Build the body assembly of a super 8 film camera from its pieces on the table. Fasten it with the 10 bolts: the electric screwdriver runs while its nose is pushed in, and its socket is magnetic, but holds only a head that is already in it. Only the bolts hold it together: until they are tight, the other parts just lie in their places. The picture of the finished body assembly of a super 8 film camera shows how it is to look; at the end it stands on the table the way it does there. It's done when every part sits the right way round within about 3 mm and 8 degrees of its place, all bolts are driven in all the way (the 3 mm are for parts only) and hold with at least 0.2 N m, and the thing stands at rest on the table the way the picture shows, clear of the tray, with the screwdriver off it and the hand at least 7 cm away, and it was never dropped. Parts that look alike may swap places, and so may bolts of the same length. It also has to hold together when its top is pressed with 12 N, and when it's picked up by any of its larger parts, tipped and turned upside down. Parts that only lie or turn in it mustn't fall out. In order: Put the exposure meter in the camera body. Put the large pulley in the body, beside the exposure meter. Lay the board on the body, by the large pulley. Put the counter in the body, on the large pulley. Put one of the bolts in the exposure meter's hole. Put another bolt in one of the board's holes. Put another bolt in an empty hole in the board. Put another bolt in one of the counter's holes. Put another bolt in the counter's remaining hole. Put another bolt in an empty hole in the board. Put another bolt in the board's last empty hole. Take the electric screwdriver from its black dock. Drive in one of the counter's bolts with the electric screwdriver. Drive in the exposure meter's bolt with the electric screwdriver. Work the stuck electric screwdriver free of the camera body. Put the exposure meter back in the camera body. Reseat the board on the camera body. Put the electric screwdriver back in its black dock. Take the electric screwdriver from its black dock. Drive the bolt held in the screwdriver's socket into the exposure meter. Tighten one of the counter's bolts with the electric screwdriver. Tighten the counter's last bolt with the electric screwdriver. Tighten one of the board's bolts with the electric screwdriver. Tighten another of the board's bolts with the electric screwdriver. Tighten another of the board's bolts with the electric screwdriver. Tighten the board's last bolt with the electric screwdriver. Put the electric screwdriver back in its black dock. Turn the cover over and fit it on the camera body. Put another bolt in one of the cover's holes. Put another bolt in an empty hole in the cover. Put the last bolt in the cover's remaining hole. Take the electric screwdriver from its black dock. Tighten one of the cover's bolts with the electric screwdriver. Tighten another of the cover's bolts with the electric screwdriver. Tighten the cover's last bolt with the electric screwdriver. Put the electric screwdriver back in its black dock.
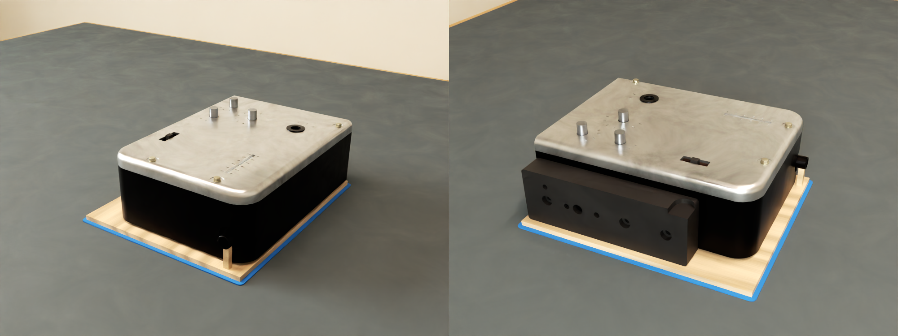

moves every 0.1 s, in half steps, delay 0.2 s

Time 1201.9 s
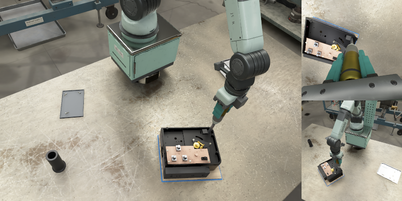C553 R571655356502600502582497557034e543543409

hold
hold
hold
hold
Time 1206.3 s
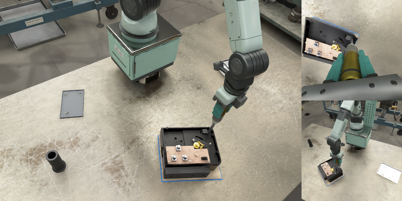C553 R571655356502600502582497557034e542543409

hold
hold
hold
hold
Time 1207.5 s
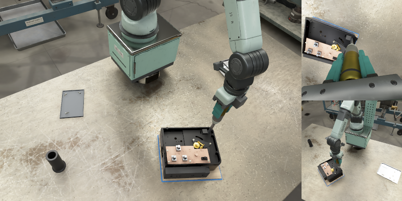C553 R571655356502600502582497557034e542543409

hold
hold
hold
hold
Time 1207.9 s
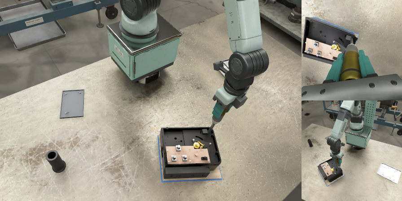C553 R571655356502600502582497557034e542543409

hold
hold
hold
hold
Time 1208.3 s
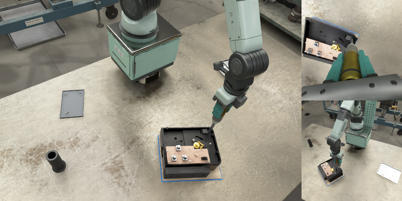C553 R571655356502600502582497557034e542543409

hold
hold
hold
hold
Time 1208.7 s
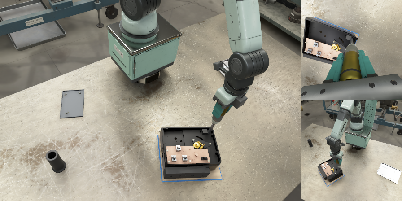C553 R571655356502600502582497557034e542543409

hold
hold
hold
hold
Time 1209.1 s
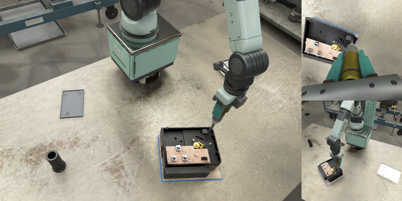C553 R571655356502600502582497557034e542543409

hold
hold
hold
hold
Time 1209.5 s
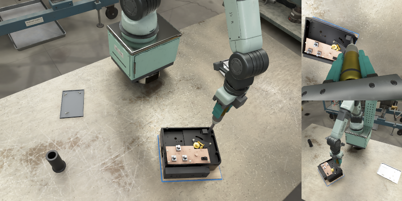C553 R571655356502600502582497557034e543543409

hold
hold
hold
hold
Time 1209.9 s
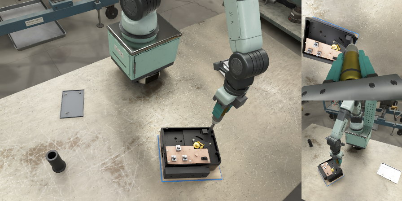C553 R571655356502600502582497557034e542543409

hold
hold
R497498499502500499500
hold
